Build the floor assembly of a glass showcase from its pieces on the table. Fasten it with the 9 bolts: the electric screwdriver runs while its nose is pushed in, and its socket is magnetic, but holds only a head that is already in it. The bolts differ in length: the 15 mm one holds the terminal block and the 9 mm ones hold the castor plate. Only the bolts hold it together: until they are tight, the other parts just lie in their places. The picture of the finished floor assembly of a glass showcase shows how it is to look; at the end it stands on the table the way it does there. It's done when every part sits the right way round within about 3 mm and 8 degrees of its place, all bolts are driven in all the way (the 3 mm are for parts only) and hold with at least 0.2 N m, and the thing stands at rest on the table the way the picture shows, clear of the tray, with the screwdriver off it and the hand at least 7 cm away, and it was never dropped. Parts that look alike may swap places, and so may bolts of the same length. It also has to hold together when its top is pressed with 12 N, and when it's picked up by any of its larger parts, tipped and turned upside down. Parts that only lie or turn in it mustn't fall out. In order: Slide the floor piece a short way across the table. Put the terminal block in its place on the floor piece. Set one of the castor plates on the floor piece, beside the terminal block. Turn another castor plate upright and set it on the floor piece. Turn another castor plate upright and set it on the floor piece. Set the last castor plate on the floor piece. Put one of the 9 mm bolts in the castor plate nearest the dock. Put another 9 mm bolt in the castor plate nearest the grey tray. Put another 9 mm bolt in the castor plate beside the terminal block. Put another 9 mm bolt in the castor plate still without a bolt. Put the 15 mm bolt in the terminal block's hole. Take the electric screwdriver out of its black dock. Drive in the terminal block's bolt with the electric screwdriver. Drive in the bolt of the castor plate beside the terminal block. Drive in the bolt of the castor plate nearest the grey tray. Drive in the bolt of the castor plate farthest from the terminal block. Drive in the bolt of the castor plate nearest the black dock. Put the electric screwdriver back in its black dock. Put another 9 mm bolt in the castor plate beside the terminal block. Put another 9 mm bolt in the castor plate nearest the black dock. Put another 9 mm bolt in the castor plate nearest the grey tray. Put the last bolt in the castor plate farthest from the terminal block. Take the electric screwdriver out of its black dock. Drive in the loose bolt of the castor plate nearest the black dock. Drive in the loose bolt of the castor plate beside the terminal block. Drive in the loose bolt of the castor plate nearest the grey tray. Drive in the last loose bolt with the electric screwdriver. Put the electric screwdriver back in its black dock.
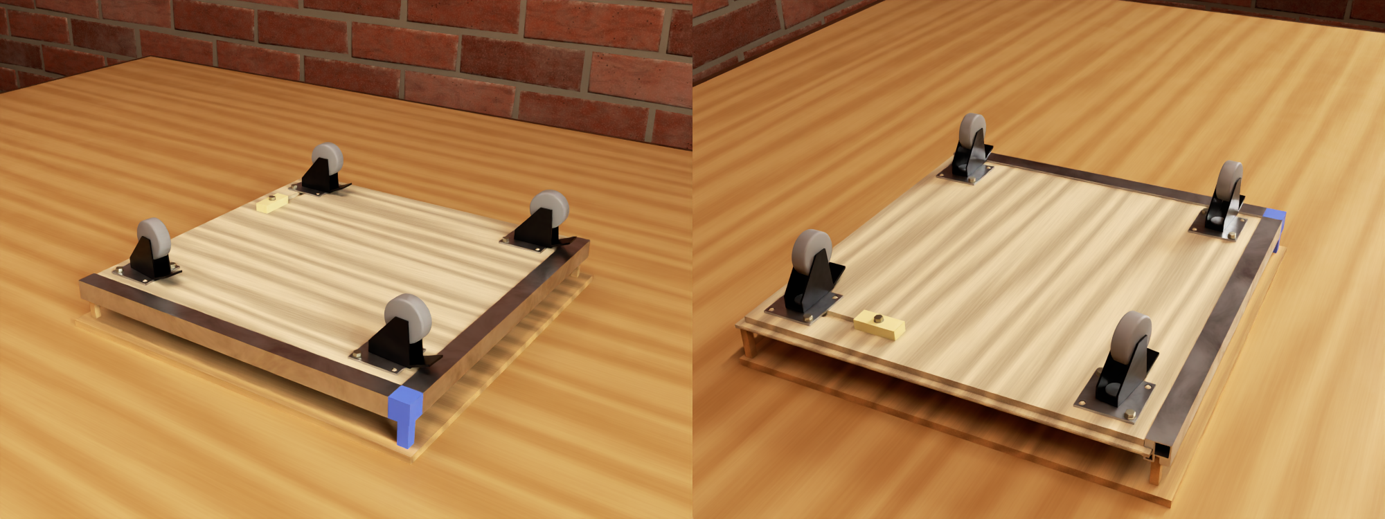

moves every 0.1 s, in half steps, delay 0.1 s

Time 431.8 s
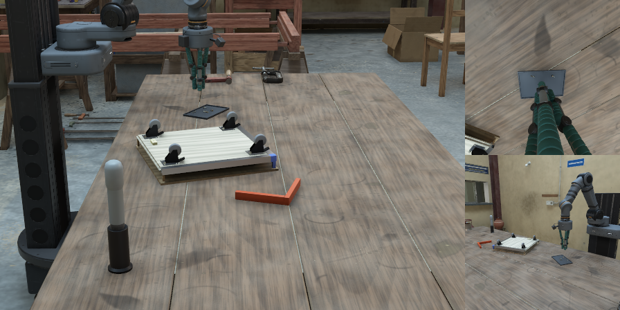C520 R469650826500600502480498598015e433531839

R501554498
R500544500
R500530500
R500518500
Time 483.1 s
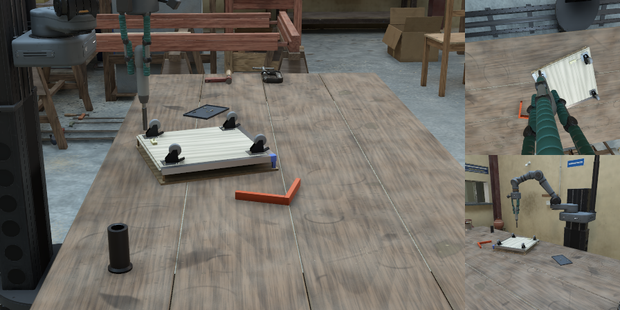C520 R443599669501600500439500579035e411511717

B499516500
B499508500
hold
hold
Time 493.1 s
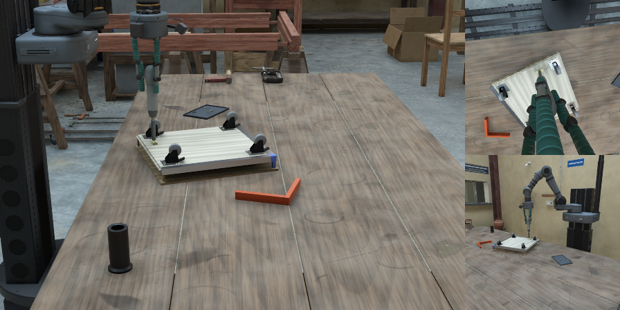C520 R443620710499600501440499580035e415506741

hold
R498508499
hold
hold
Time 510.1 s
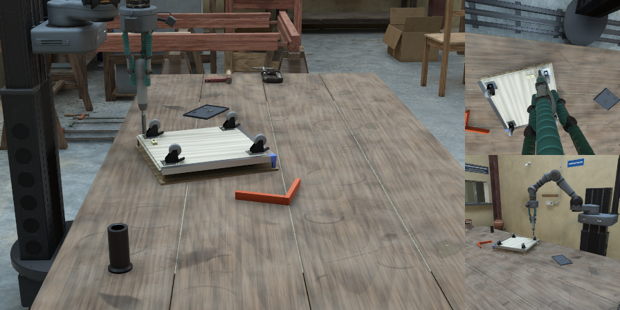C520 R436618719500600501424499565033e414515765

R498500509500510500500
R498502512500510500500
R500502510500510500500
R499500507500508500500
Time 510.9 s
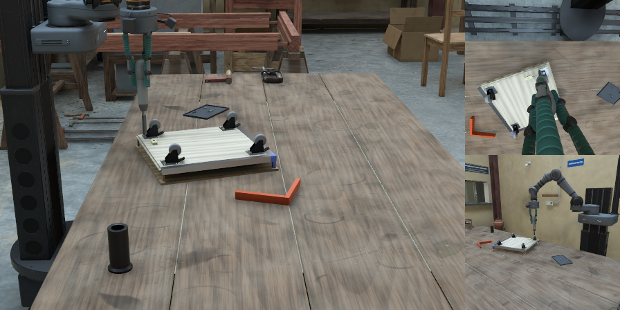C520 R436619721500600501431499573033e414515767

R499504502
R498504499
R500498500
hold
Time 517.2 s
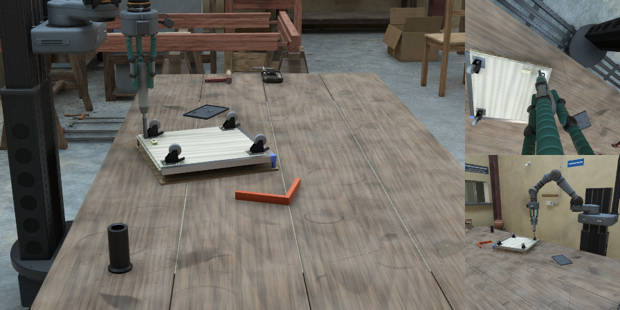C520 R436620721500600500403500525033e414515766

R497496500
R499494502500500503500
R499490502
R500488500
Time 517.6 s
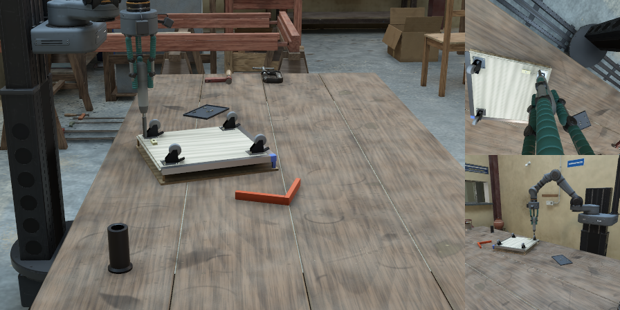C520 R436620721500600501403500525033e414515766

R498482499
R499472502
R502462504498500499500
R501456511497504497500
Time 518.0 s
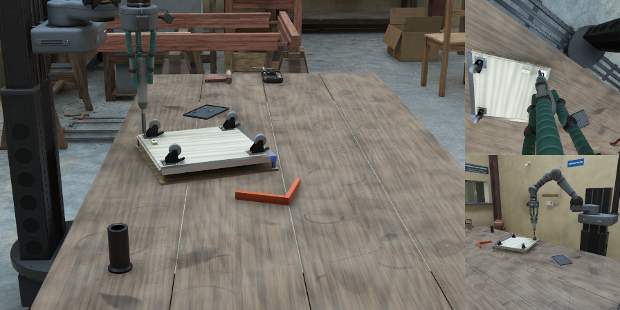C520 R436616721499600501403499525033e414514767

R501460524494510498500
R504468539490514497500
R505478553488518496500
R506492559488520496500
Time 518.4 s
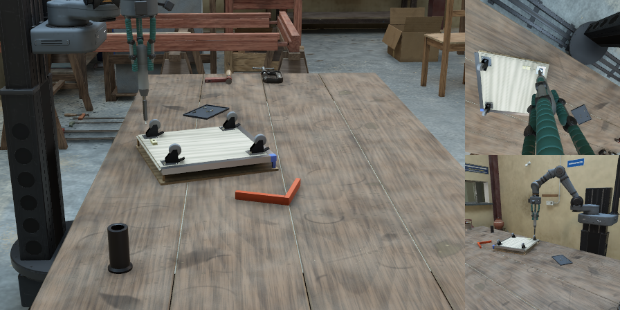C520 R436608726501600495405503532033e412508777

R507510552489518494500
R507524539491514495500
R503534525494510498500
R503534513498506499500
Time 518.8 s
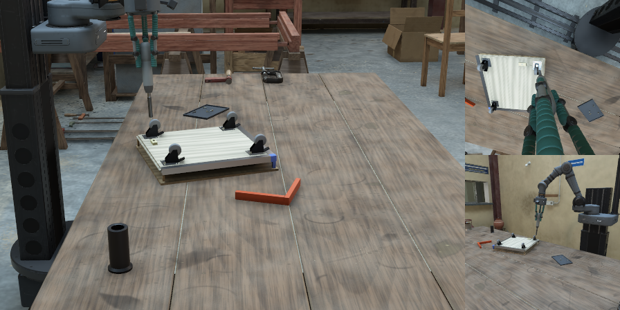C520 R437610737505599485411511544033e411503791

R502530504
R500522497
R498512499
R499504502
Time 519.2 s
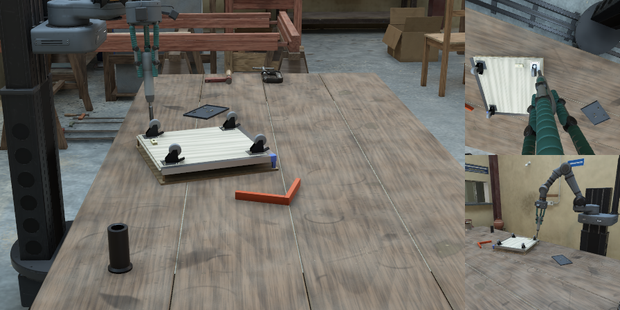C520 R438617738505599485412511546033e413505789

hold
R500498500
hold
hold
hold
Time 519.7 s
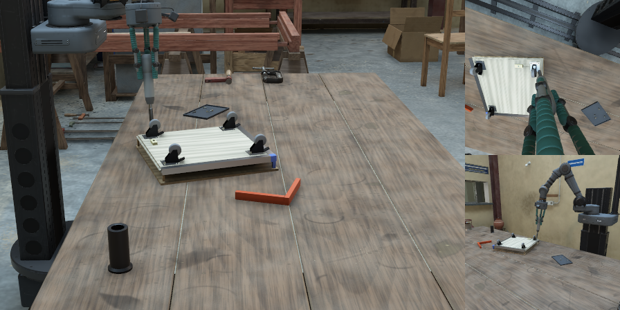C520 R438618738505599485412511546033e414505789

hold
hold
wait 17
R501500498
R505502494
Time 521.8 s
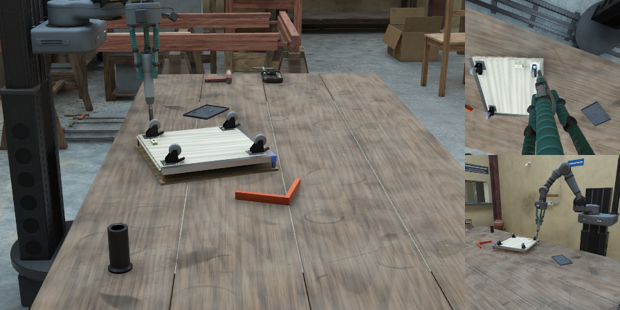C520 R438618738505599485412511546033e414505789

R506504492
R504506495
R501504498
R500502500
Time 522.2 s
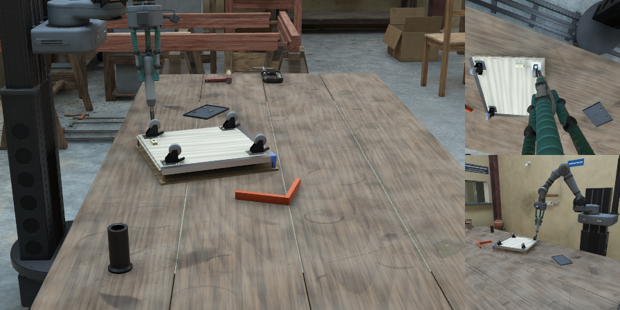C520 R439620737504599485412511546033e415506787

hold
R499500502
hold
R500500503
R500500503
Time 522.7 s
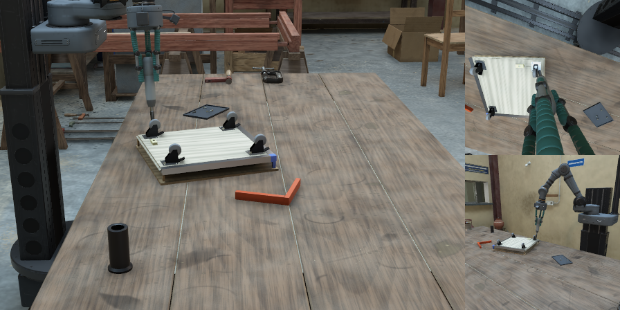C520 R439620737505599484412512546033e415506787

R499500504
R498498499503500500500
R502496491509502502500
R507498482513502506500
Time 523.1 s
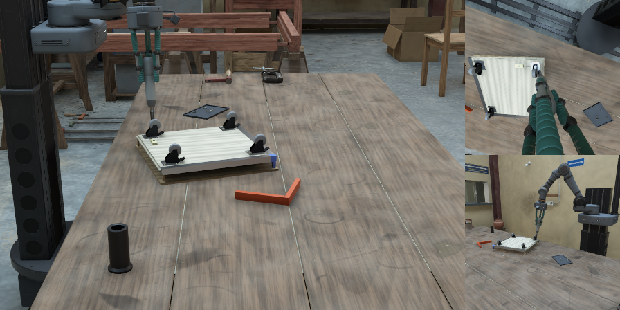C520 R439620737505599485412511546033e415507787

R508500478515500504500
R506502477515500504500
R506498477515500504500
R507498482510500503500
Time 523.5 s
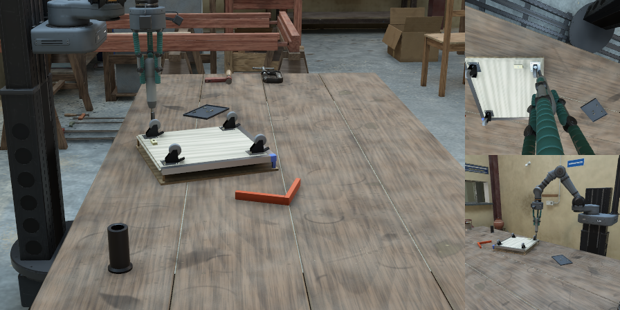C520 R440620733500600496412502547033e417511778

R504500493
R500500500
hold
hold
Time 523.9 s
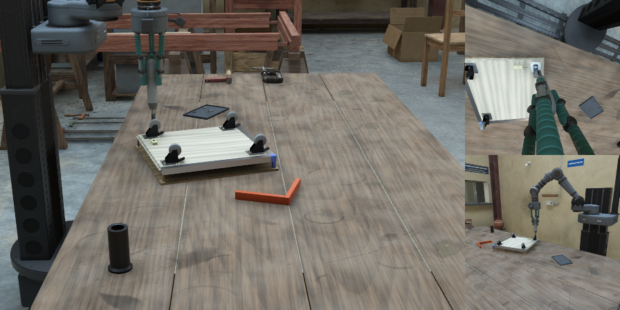C520 R441620731499600501412499547033e418513773

hold
hold
hold
R500502500
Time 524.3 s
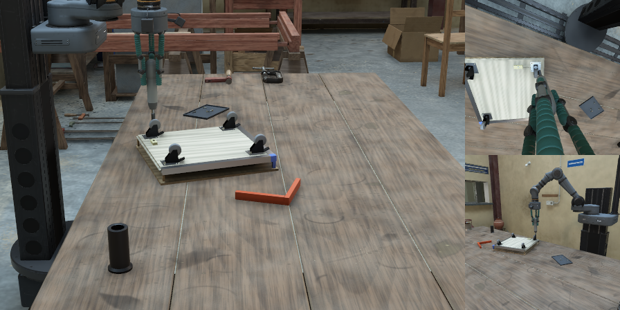C520 R441620731499600501412499547033e418513773

R500506500
R500508500
R500510500
hold
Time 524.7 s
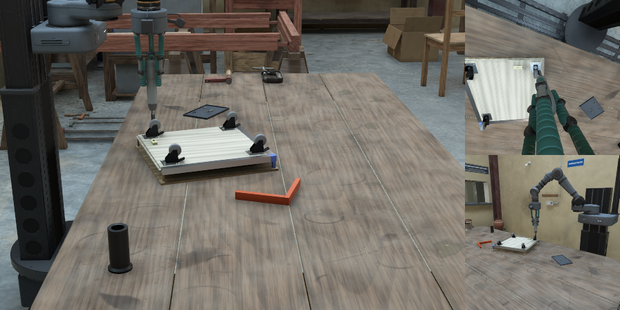C520 R441621731499600501412499547033e418513773

hold
hold
R501506498
R501508498
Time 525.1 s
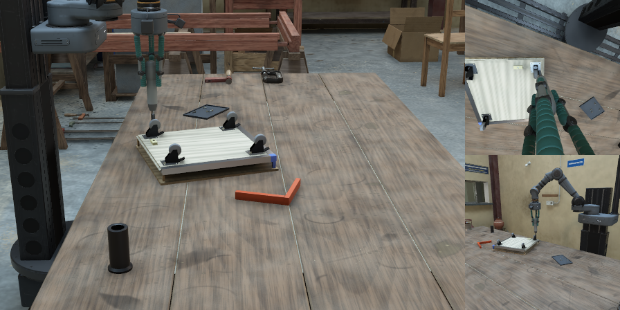C520 R441621731499600501412499547033e418514773

hold
hold
hold
R500508500
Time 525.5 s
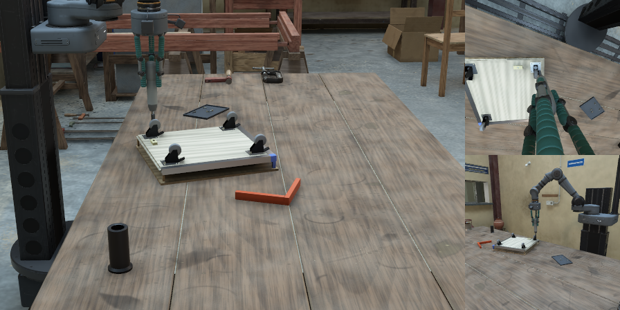C520 R441621731499600501412499547033e418514772

hold
hold
hold
hold
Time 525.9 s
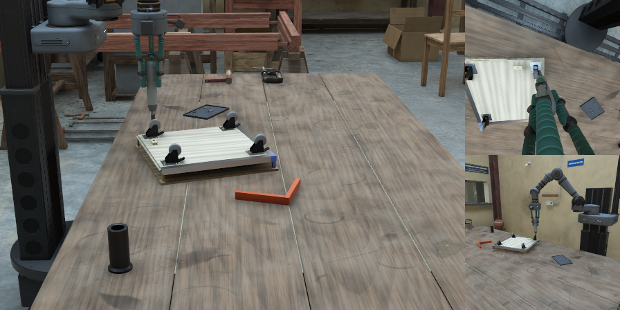C520 R441622731499600501412499547033e418514772

hold
R501508498
hold
hold
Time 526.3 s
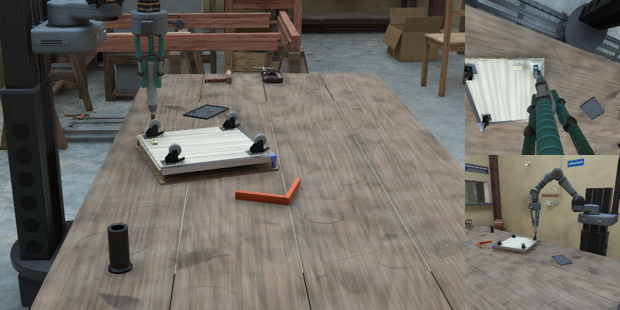C520 R441622731499600501412499547033e418514772

hold
R500508500
hold
hold
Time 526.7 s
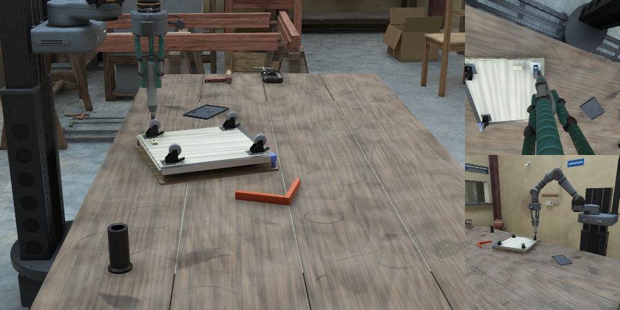C520 R441622731499600501412499547033e418514772

hold
hold
hold
hold
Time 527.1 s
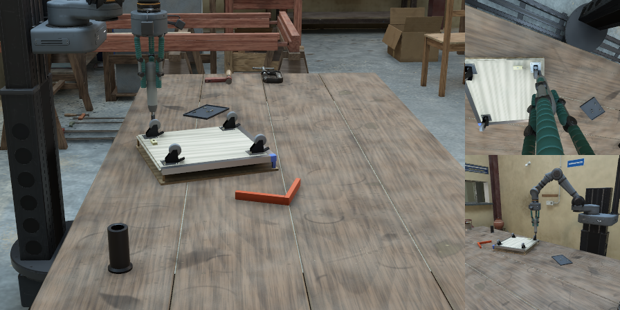C520 R441622731499600501412499547033e418514772

R501508498
hold
hold
R500508500
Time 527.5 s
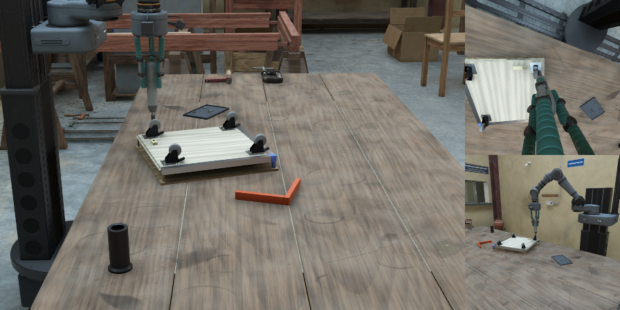C520 R441622731499600501412499547033e419514772

hold
hold
hold
hold
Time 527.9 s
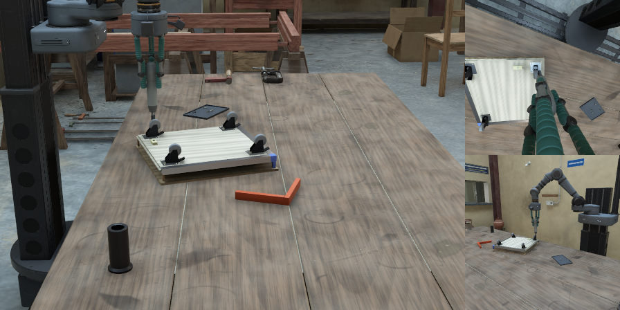C520 R441622731499600501412499547033e418514772

hold
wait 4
Re508512506
hold
hold
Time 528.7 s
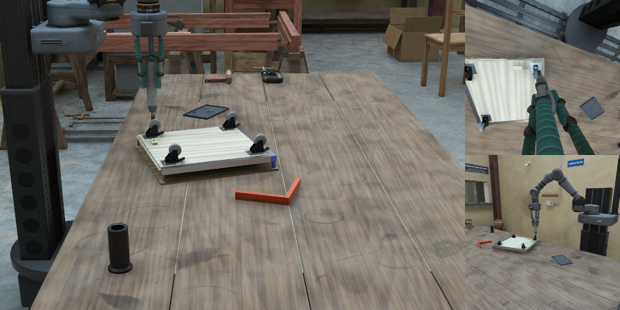C520 R441622730499600501412499547033e419515773

R500508500
hold
hold
hold
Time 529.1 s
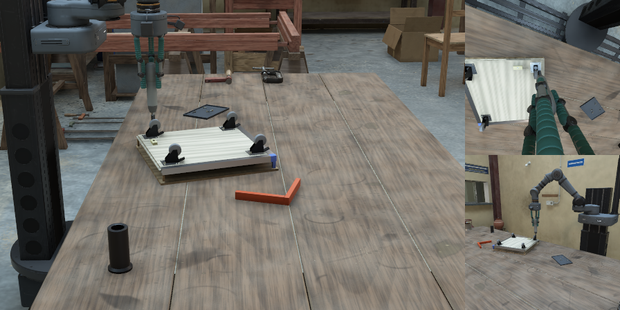C520 R441622731499600501412499547033e419515773

hold
hold
hold
hold
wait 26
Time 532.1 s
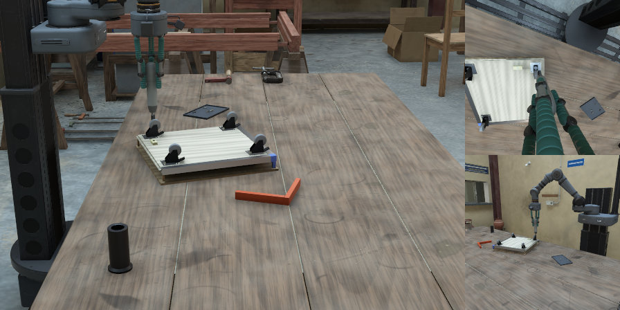C520 R441622731499600501412499547033e419515773

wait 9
R500504500
R500496500
R502486501
R502474501
R502454501
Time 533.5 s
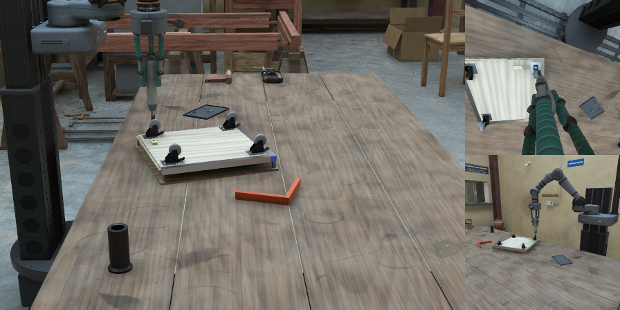C520 R441621731499600501412499547033e419515774

R499446502
R497450500
R500458500
R503470500
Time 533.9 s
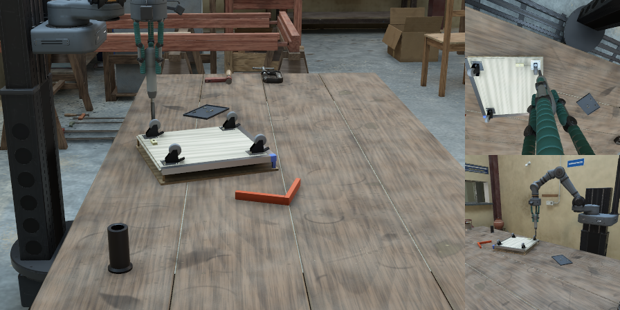C520 R441611731499600500412499547033e416511778

R500482500
hold
hold
hold
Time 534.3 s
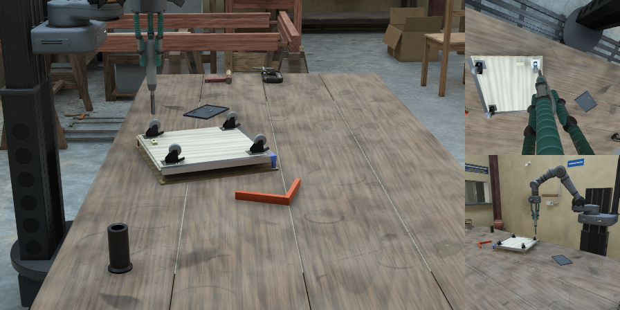C520 R441606731499600501412499547033e416510779

hold
B500498500
B500488500
B500473500
B500459500
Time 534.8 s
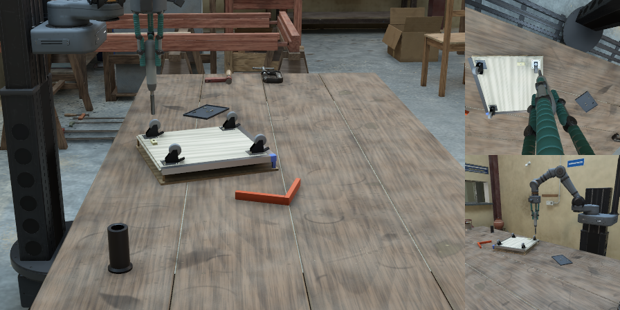C520 R441606730499600500412499547033e416510777

R499502492503500500500 B500451500
B500451500
B500458500
B500471500
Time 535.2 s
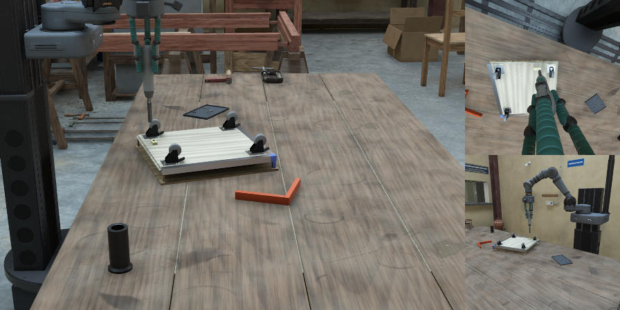C520 R441607708499600501412499547033e416510757

B500487500
hold
hold
hold
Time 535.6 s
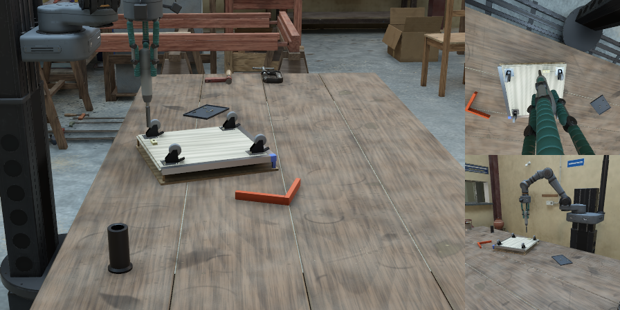C520 R442607701499600501412499547033e416510748

hold
hold
hold
hold
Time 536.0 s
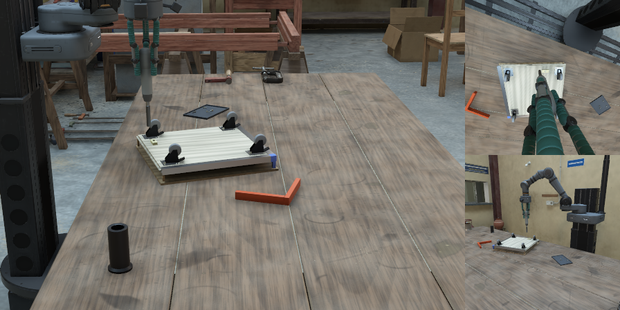C520 R442607701499600501412499547033e416510749

hold
hold
hold
R505498504500502500500
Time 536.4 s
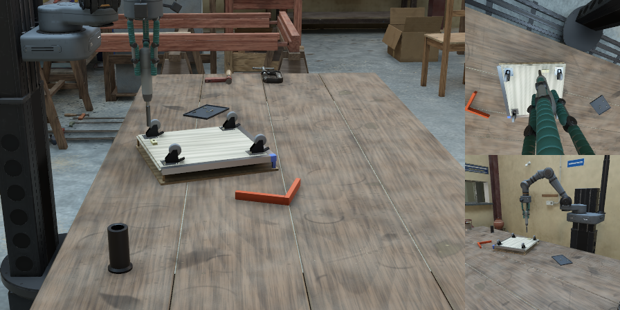C520 R442607701499600501412499547033e416510749

R511498512500506500500
R526496521500512500500
R540496530500520500500
R555496540500528500500
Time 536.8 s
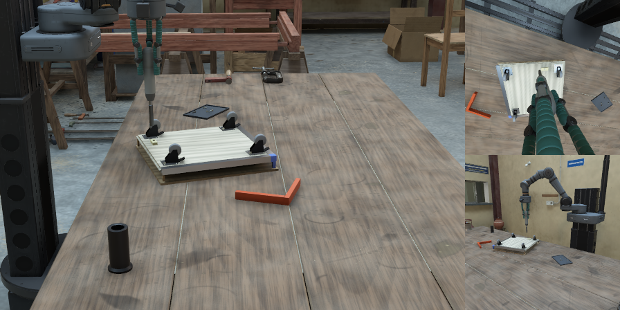C520 R445606704500600501414499552033e418510750

R569498551500534500500
R577498558500536500500
R577496560498538499500
R579492562498540499500
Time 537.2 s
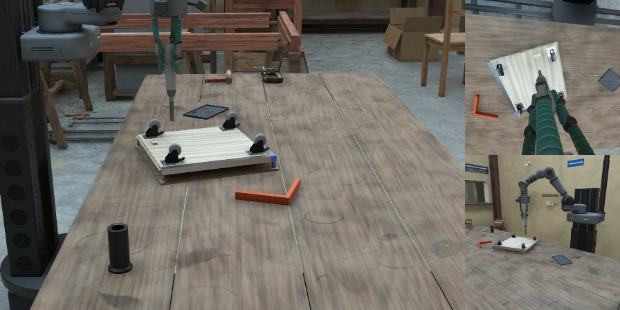C520 R459606714499600502430498571033e425511757

R576492565501540498500
R576496562501540498500
R577498558500540500500
R569508551500534500500
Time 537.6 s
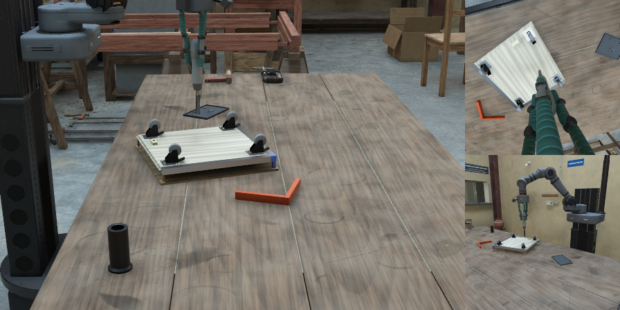C520 R476605728499600502455498589033e434514765

R557520544498528499500
R542530531500522497500
R528534520500514497500
R516534508501508498500
